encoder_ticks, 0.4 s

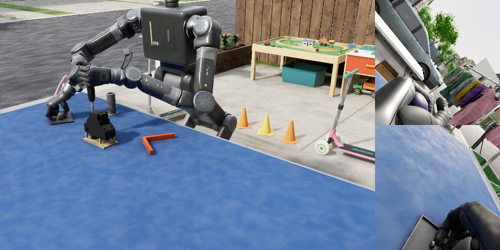R joints 54 41 -73 99 19 -78 85, 531 -225 760, 7 -2 -100, 91 -41 7, 0, tips 18 37 106, 19 57 108, 6 44 74, -10 40 66, -21 39 60. L joints 29 19 -38 110 -14 -23 132, 542 -16 1040, 38 -92 12, -91 -39 -12, 0, tips 37 -64 103, 20 -35 71, 6 -34 70, -9 -30 66, -22 -31 61. Torso joints 271. Base. Camera 1397 1328 1423, -69 -62 -38, -66 75 0
2657,2517,1219,3172,2261,1159,3019,0,18,37,106,19,57,108,6,44,74,-10,40,66,-21,39,60,2378,2266,1614,3295,1888,1792,3544,0,37,-64,103,20,-35,71,6,-34,70,-9,-30,66,-22,-31,61,271,0,0,2048

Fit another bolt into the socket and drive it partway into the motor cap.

2655,2515,1219,3165,2258,1163,3019,0,18,37,106,19,56,108,6,44,74,-10,40,66,-21,39,60,2364,2260,1621,3287,1882,1802,3549,0,35,-66,102,21,-46,55,5,-44,60,-11,-41,53,-22,-41,48,271,0,0,2048
